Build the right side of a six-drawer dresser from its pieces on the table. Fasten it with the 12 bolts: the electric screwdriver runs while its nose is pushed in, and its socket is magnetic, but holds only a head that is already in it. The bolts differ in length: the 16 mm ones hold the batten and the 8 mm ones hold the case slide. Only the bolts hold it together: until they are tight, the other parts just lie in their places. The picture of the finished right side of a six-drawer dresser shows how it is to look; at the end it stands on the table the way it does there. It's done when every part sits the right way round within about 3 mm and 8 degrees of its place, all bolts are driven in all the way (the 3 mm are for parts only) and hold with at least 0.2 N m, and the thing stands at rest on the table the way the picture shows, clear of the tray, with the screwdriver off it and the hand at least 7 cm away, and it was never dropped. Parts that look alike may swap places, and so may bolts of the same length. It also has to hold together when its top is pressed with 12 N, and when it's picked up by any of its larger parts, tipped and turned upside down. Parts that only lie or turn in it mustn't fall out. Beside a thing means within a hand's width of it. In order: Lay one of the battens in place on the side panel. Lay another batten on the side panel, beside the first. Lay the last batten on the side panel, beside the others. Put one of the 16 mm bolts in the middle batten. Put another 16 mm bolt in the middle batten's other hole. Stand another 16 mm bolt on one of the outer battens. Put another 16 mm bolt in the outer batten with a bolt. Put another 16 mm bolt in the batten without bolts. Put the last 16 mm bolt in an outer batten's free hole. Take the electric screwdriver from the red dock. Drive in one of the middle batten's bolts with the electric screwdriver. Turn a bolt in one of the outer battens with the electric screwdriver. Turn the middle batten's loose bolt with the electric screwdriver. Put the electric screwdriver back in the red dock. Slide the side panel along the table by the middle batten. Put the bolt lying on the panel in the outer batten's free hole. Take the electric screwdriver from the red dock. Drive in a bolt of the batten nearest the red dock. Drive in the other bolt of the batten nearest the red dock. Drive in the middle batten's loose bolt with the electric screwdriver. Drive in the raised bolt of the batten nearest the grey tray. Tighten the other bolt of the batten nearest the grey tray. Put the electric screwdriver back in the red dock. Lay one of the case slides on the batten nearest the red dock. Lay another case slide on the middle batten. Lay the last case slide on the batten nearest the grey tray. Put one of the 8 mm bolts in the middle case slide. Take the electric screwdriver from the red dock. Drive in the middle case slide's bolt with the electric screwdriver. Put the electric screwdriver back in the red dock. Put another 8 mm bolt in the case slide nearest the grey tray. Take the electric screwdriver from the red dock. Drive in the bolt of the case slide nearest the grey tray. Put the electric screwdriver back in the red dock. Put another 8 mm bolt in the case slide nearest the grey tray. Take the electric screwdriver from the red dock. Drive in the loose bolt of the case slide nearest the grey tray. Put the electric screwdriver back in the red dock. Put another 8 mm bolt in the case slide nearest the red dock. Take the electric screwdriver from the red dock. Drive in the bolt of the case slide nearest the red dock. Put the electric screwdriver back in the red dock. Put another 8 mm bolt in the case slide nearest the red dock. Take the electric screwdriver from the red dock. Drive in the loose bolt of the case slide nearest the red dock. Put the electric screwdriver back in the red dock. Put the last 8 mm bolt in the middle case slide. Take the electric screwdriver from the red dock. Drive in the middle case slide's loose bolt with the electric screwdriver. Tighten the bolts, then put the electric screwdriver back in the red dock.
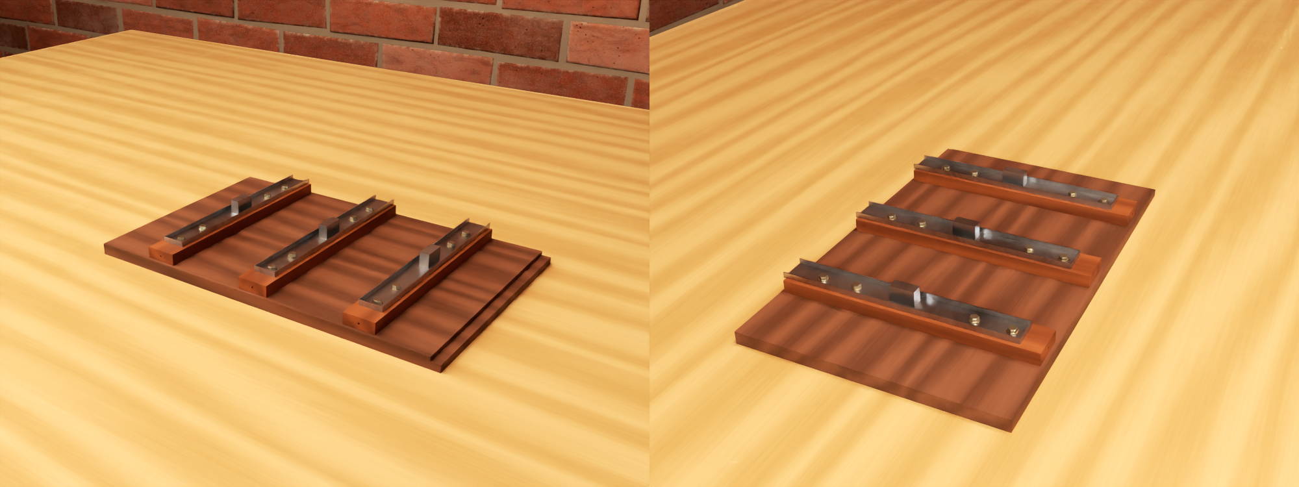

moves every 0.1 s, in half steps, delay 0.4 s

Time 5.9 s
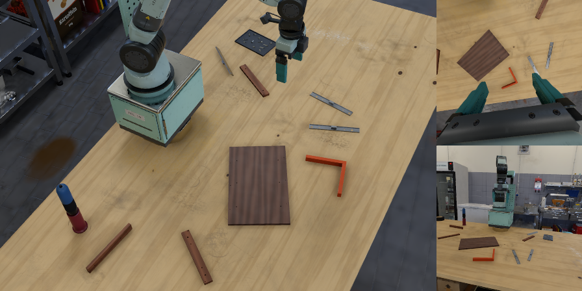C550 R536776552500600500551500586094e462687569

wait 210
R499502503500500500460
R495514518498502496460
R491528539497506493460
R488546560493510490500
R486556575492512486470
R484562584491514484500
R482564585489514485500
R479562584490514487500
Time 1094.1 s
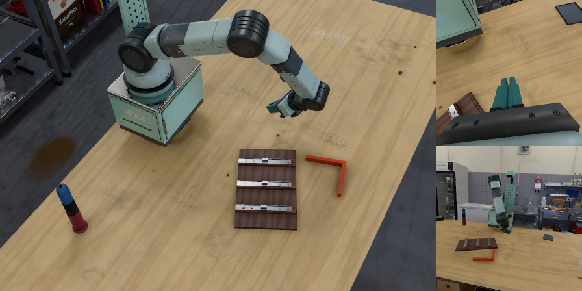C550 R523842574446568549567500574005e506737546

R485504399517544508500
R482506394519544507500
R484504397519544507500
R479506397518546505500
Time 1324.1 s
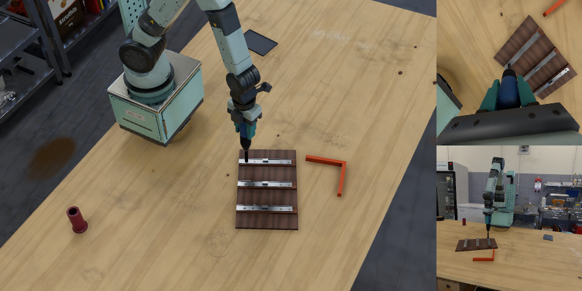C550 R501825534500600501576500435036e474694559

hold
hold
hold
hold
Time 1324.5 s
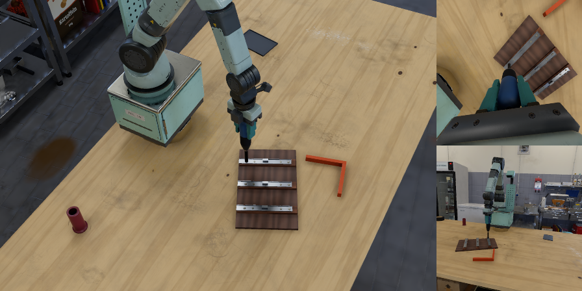C550 R501825534500600501576500435036e474694559

hold
hold
hold
hold
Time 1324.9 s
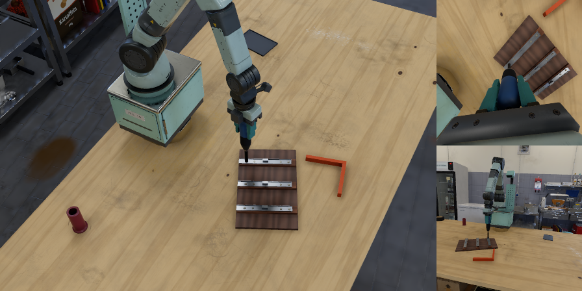C550 R501825534500600501576500435036e474694559

hold
hold
hold
hold
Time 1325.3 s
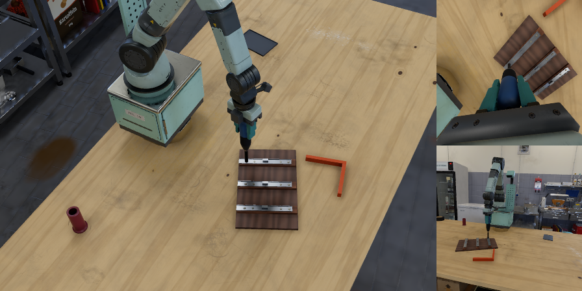C550 R501825534500600501576500435036e474694559

hold
hold
hold
hold
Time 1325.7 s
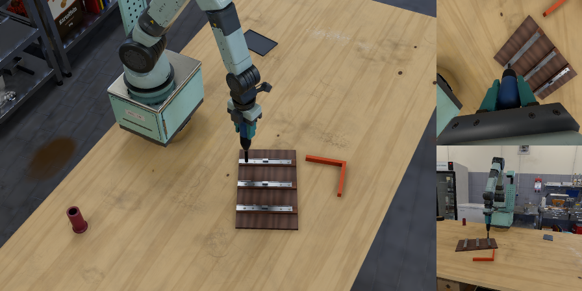C550 R501825534500600501576500435036e474694559

hold
hold
R501502502498500501500
R505500502498500505500
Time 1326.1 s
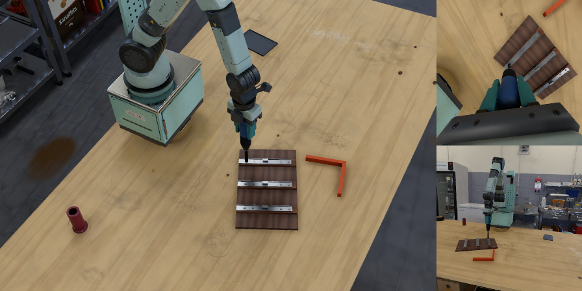C550 R501825534500600501576500435036e474694559

R513500500501500511500
R522502499501500517500
R530504499500500524500
R536504501500500529500
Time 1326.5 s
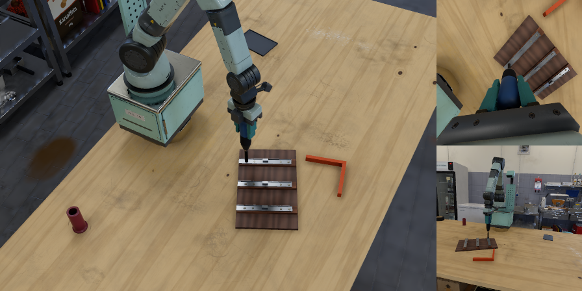C550 R502825534499600500576501435036e474694560

R537508499500500529500
R535510499502500528500
R532510498501500526500
R529510500502500523500
